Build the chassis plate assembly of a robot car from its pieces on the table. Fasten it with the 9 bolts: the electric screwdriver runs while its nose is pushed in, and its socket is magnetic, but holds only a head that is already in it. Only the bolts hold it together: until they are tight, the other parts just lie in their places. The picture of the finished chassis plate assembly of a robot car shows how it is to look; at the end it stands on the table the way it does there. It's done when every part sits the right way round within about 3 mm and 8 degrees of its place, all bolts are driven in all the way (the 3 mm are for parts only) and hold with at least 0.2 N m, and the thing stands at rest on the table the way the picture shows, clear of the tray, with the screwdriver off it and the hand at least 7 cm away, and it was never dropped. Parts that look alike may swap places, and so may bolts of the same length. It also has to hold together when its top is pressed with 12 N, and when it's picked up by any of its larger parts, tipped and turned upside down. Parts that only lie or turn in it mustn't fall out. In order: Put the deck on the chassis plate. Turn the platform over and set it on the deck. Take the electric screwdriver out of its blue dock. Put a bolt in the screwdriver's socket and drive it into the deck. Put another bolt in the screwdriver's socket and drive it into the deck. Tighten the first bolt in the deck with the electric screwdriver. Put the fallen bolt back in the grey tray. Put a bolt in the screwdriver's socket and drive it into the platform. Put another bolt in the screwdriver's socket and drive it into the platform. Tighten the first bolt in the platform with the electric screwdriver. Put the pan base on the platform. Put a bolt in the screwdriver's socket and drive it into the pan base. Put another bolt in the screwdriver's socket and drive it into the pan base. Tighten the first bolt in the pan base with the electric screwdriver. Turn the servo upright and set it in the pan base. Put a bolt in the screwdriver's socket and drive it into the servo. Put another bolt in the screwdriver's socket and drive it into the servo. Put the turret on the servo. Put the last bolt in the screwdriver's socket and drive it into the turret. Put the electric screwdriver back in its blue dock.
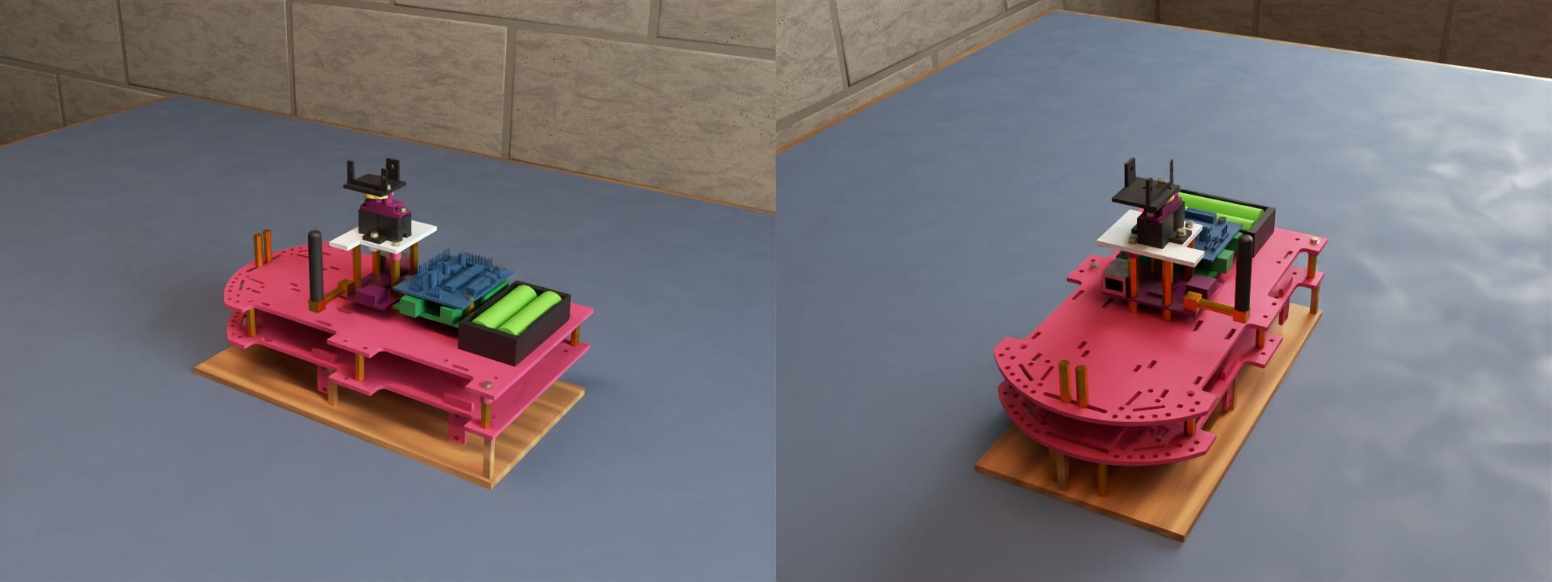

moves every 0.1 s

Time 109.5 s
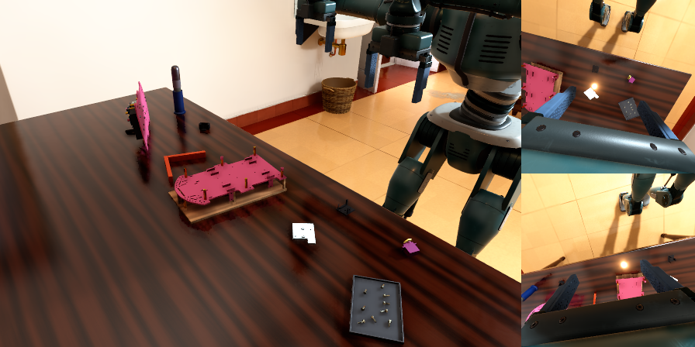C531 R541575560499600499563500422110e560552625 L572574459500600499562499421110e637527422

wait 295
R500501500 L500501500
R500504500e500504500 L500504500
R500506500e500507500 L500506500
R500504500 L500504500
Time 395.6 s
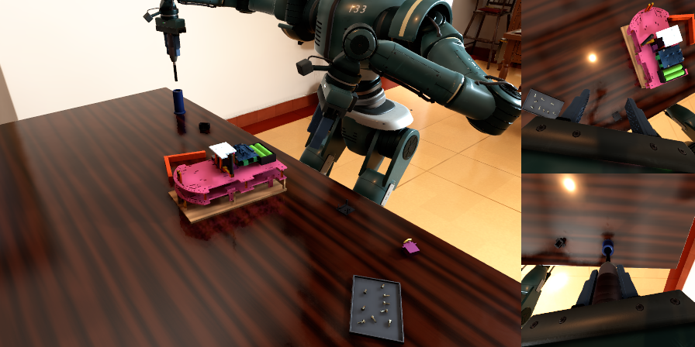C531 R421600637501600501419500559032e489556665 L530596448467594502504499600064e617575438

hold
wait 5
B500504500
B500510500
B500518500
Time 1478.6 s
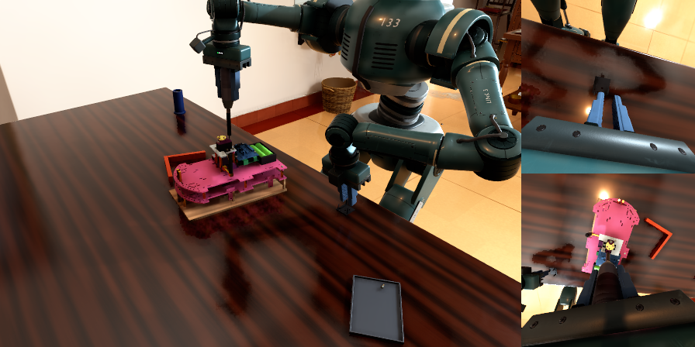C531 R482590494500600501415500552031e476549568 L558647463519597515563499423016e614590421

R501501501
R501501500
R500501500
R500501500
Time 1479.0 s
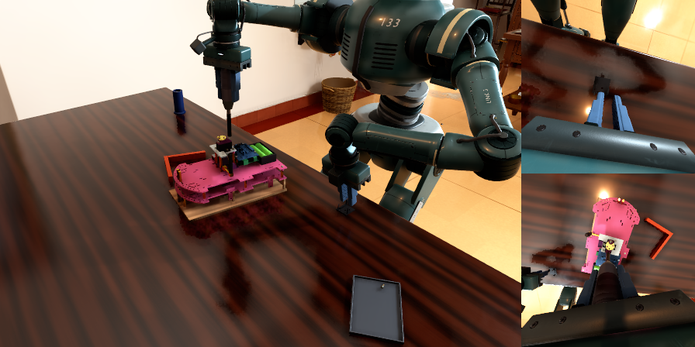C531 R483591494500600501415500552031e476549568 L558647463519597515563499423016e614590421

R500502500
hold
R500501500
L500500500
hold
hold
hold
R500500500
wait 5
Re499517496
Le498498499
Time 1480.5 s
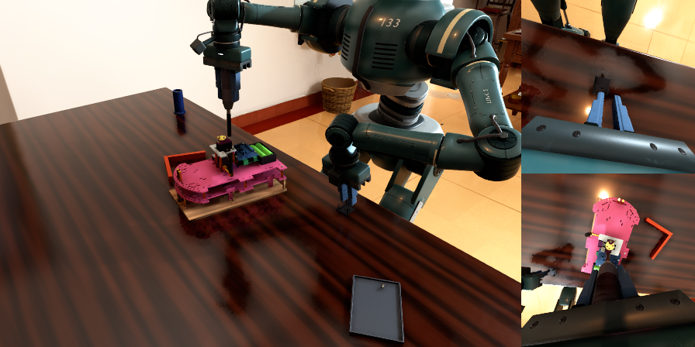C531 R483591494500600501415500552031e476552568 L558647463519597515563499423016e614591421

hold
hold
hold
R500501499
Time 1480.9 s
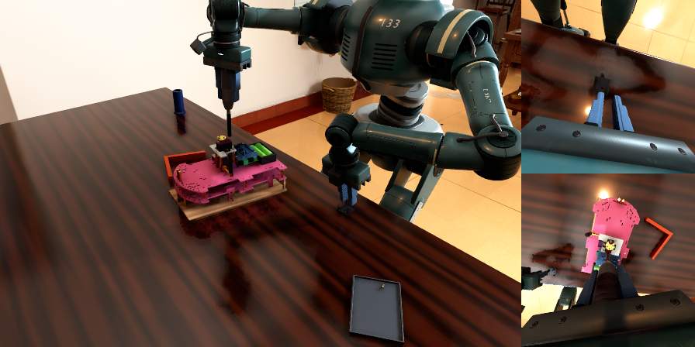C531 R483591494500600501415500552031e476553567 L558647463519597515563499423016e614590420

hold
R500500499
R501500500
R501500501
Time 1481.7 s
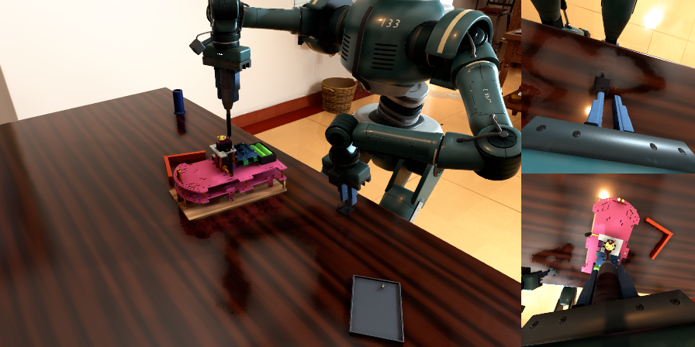C531 R482591494501600501415500552031e476553568 L558647463519597515563499423016e614590420

R501500498
R501500499
R500500500
R500500501
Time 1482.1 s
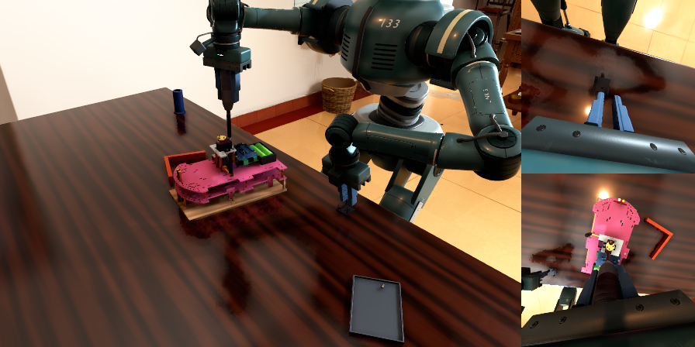C531 R483591494500600501415500552031e476553567 L558647463519597515563499423016e614590420

hold
hold
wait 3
Re500506498
hold
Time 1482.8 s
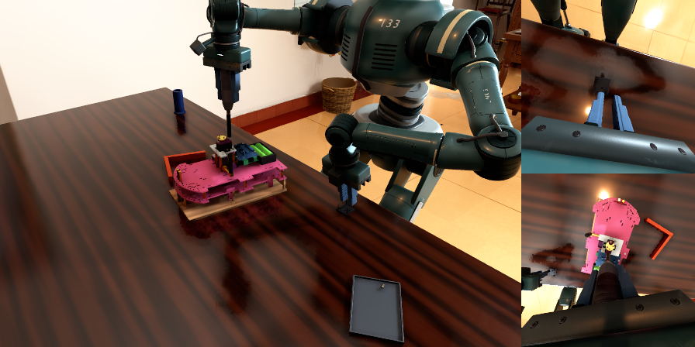C531 R483591494500600501415500552031e476555567 L558647463519597515563499423016e614590420

hold
hold
hold
R500500500
R500501500
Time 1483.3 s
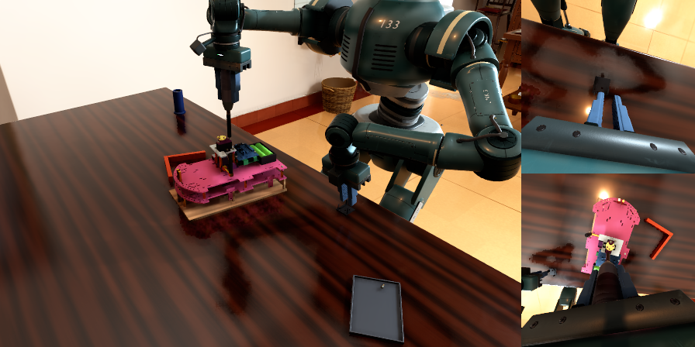C531 R483591494500600501415500552031e476555567 L558647463519597515563499423016e614590420

hold
R500501500
R500502500
hold
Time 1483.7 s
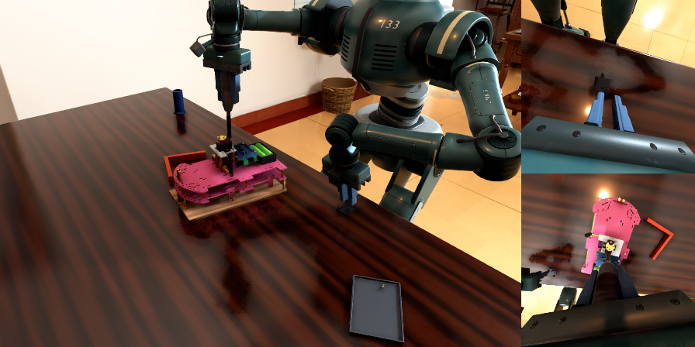C531 R482592494500600501415500552031e476556567 L558647463519597515563499423016e614590420

R500501501
hold
R501501500
hold
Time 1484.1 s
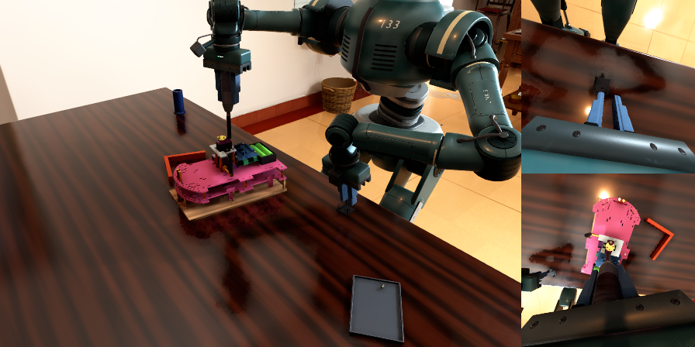C531 R483592494500600500415500552031e476556567 L558647463519597515563499423016e614590420

hold
R500501500
hold
hold
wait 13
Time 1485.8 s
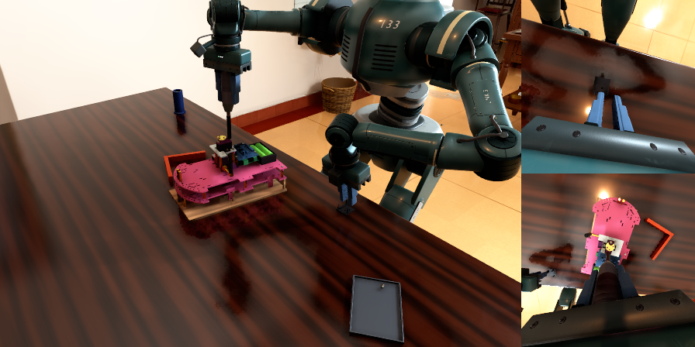C531 R483592494500600501415500552031e476556567 L558647463519597515563499423016e614590420

hold
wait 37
R500502500
R500503500
R500504500
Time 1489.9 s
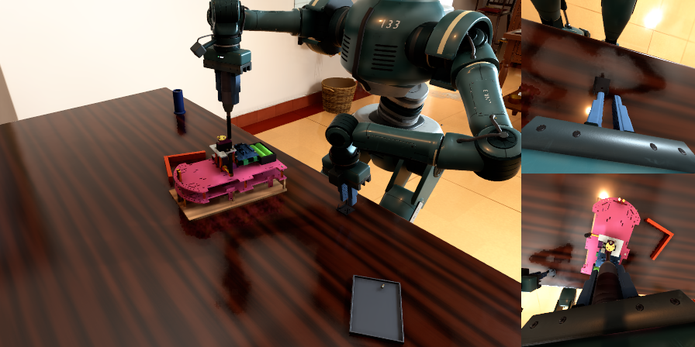C531 R483592494500600501415500552031e476556567 L558647463519597515563499423016e614590420

R500504500
R500504500
R500505500
hold
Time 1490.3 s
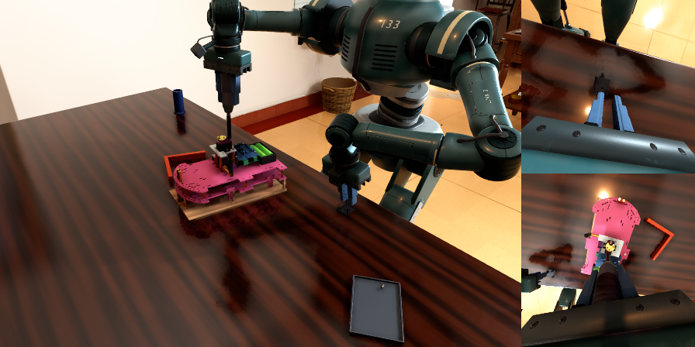C531 R483593494500600501415500552031e476556567 L558647463519597515563499423016e614590420

hold
R500505500
hold
hold
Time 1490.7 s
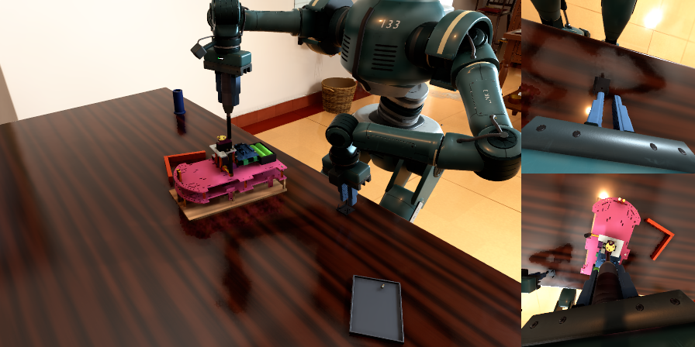C531 R483593494500600501415499552031e476556567 L558647463519597515563499423016e614590420

hold
R500505500
hold
hold
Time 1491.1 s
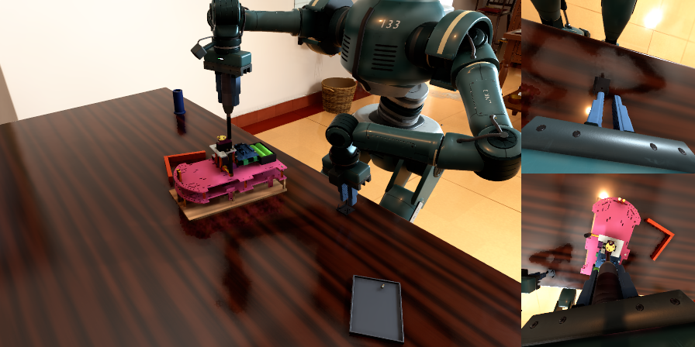C531 R483593494500600501415499552031e476556567 L558647463519597515563499423016e614590420

R500505500
hold
hold
R500505500
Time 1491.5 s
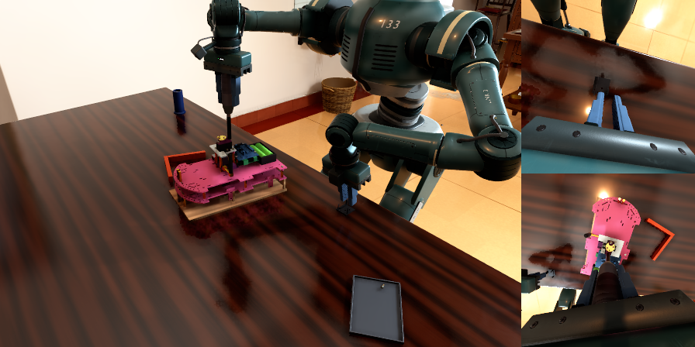C531 R483594494500600501415499552031e476556567 L558647463519597515563499423016e614590420

hold
hold
R500505500
hold
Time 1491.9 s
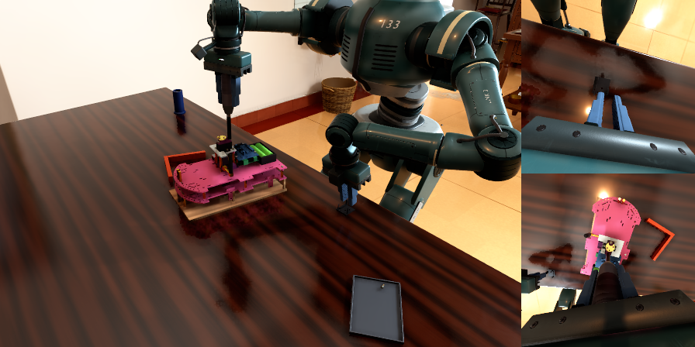C531 R483594494500600501415499552031e476557567 L558647463519597515563499423016e614590420

hold
R500505500
hold
R500505500
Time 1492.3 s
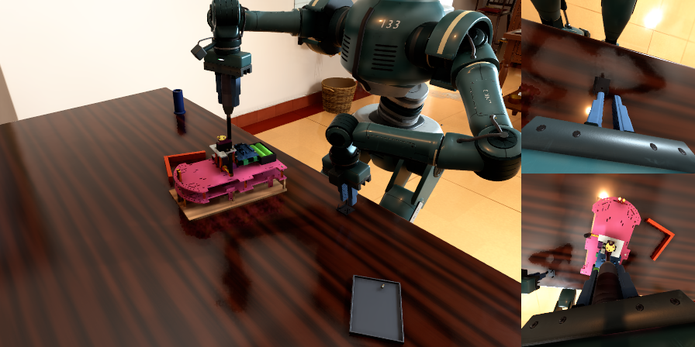C531 R483594494500600501415499552031e476557567 L558647463519597515563499423016e614590420

hold
R500505500
hold
R500505500
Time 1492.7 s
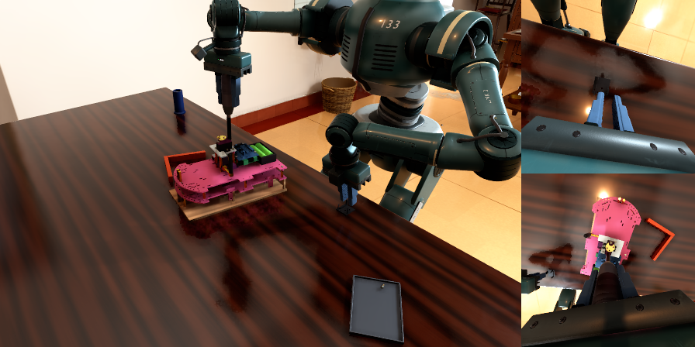C531 R483594494500600501415499552031e476557567 L558647463519597515563499423016e614590420

hold
R500505500
hold
R500505500
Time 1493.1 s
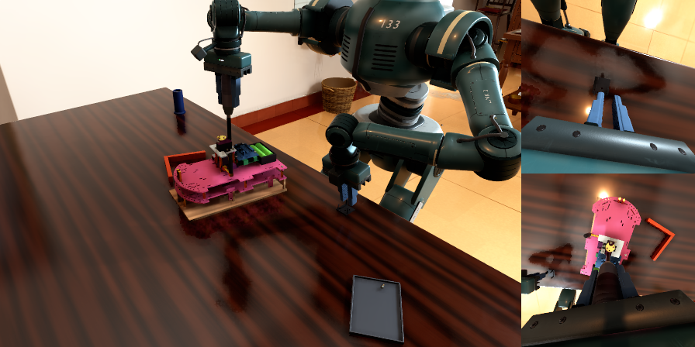C531 R483594494500600501415499552031e476557567 L558647463519597515563499423016e614590420

hold
hold
R500505500
hold
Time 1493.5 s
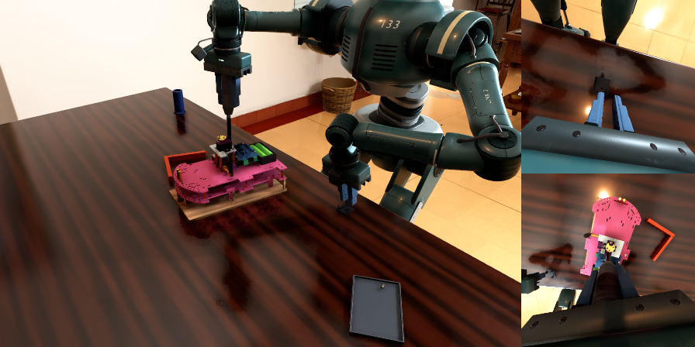C531 R483594494500600501415499552031e476557567 L558647463519597515563499423016e614590420

hold
hold
Re500516498
Le499498501
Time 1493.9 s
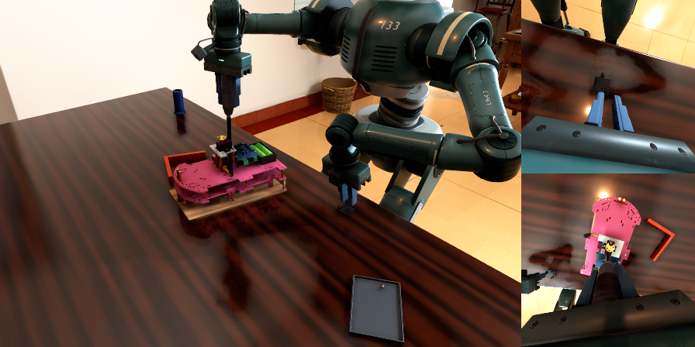C531 R483594494500600501415499552031e476559567 L558647463519597515563499423016e614591420

Re500508500
Le500497501
hold
hold
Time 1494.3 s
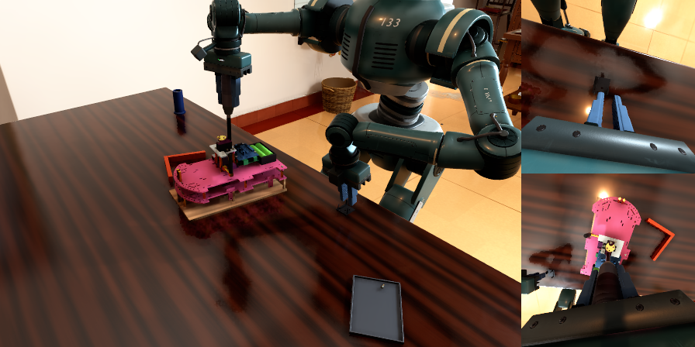C531 R483594494500600501415499552031e476559567 L558647463519597515563499423016e614589420

hold
hold
hold
hold
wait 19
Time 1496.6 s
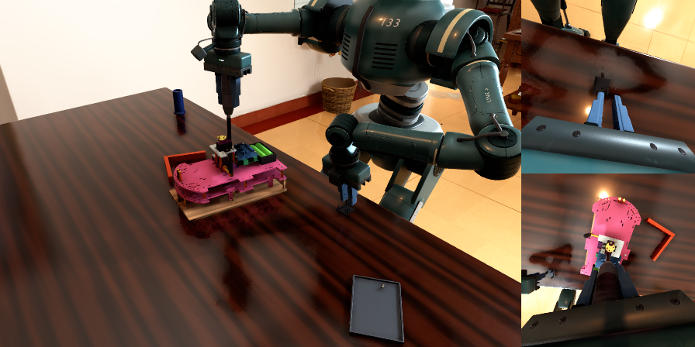C531 R483594494500600501415499552031e476559567 L558647463519597515563499423016e614590421

hold
hold
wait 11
R500503500
R499498500
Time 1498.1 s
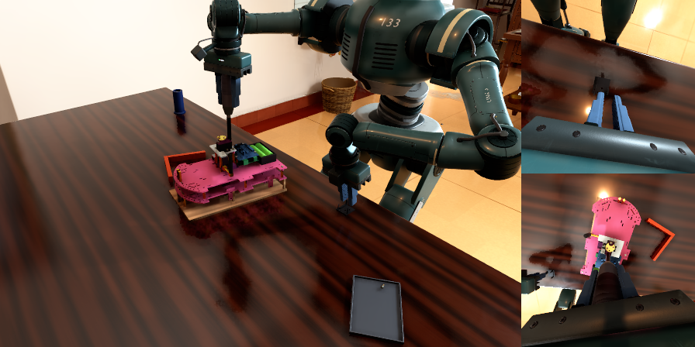C531 R483594494500600501415499552031e476559567 L558647463519597515563499423016e614590421

R499490501e500485502
R498481503e501473506
R495473511e501467513
R486480526e499479528
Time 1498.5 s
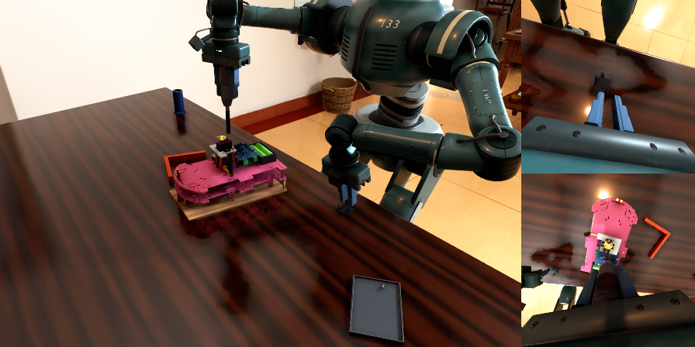C531 R482588496500600501415500552031e476550569 L558647463519597515563499423016e614590420

R476490540
R472498548
R472499549
R473499548
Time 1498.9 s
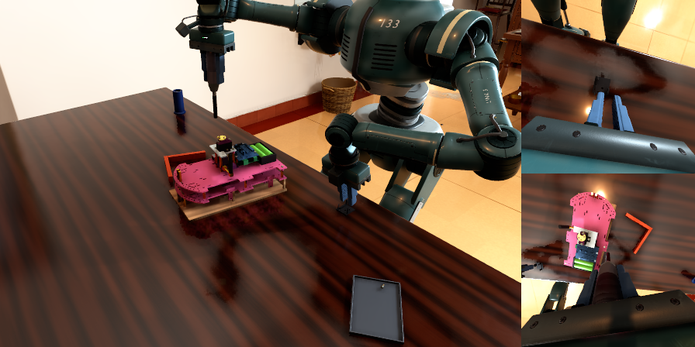C531 R471585515500600501415500552031e475550588 L558647463519597515563499423016e614590420

R473499548
R473499548e508502540
R472499548
R472499547
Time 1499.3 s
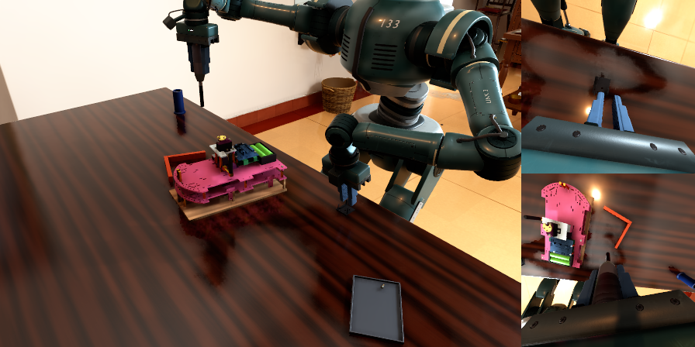C531 R459585536501600501415500552031e478552606 L558647463519597515563499423016e614590420

R474500545
R477500540
R483502530
R490506518
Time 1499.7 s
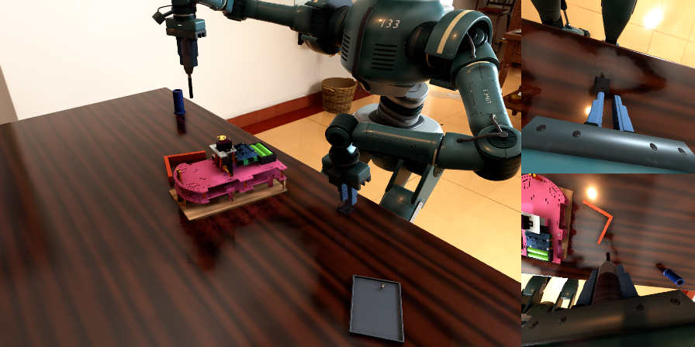C531 R449586553501600501415500552031e482554616 L558647463519597515563499423016e614590420

R495508508
hold
R500501500
hold
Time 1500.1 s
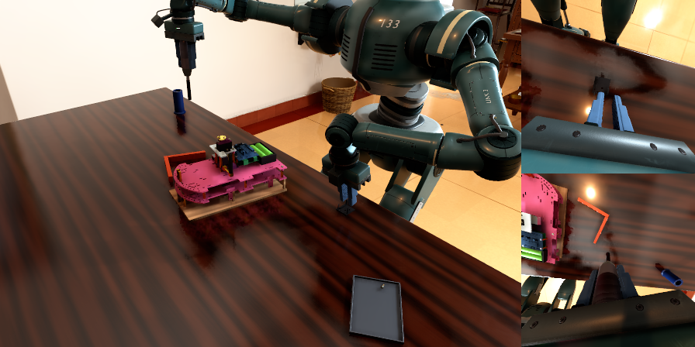C531 R448588555500600501415500552031e483555618 L558647463519597515563499423016e614590420

hold
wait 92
L501503501
L502509502
L503514502
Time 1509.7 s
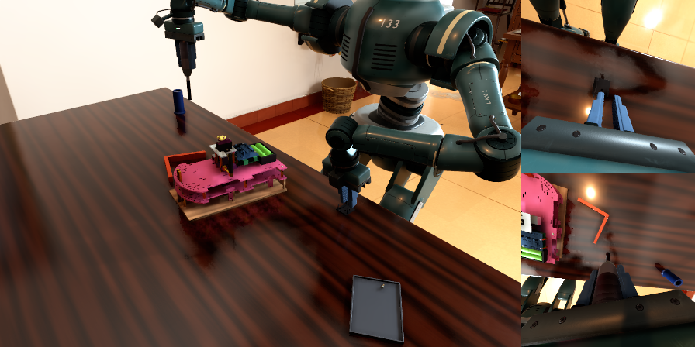C531 R448588555500600501415500552031e483555618 L558650464520597515563499423016e614591421

L503515502
L503513503
L502511502
L501508502
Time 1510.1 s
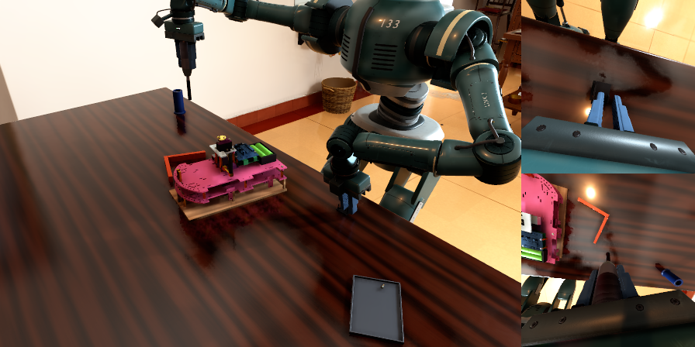C531 R448588555500600501415500552031e483555618 L559655464519597515563499423016e615593422

hold
hold
L500499499500500500484
hold
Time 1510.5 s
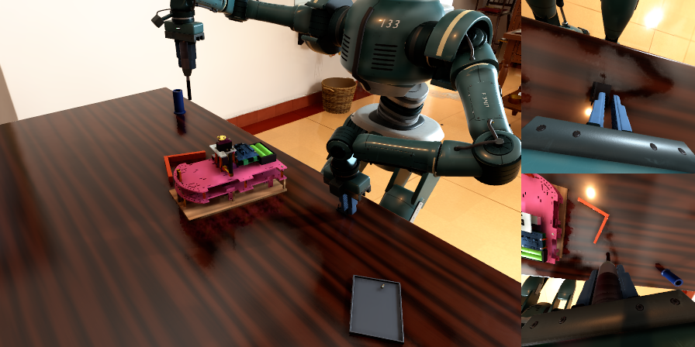C531 R448588555500600501415500552031e483555618 L559655465520597515563499423008e615593422

hold
hold
hold
hold
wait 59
